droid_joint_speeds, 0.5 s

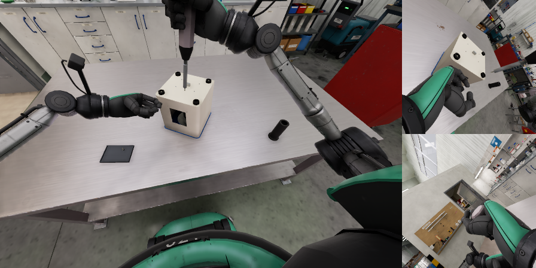R joints 48 43 -28 119 105 -24 51, 478 -10 465, -19 97 13, 96 16 23, 0, tips 36 65 102, 20 36 70, 5 35 70, -9 30 68, -21 28 67. L joints 50 54 -49 110 108 -44 51, 463 28 214, -39 -89 -25, -88 29 37, 4, tips 17 -33 106, 18 -61 108, 7 -44 74, -10 -40 66, -21 -39 59. Torso joints 229. Base. Camera 138 -18 510, 57 -15 -81, -22 -98 3

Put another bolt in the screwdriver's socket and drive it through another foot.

[-0.17, 0.06, 0.08, -0.04, 0.08, -0.12, -0.19, 1.00, 0.000, 0.000, 0.000, 0.000, 0.000, 0.000, 0.002, 0.002, 0.000, 0.000, 0.000, 0.000, 0.000, 0.000, 0.000, 0.36, -0.14, -0.22, -0.01, -0.68, -0.05, 0.94, 0.96, 0.000, 0.000, 0.000, 0.000, 0.000, 0.000, 0.000, 0.000, 0.000, 0.000, 0.000, 0.000, 0.000, 0.000, 0.000, 0.000, 0.000, 0.000, 0.000]
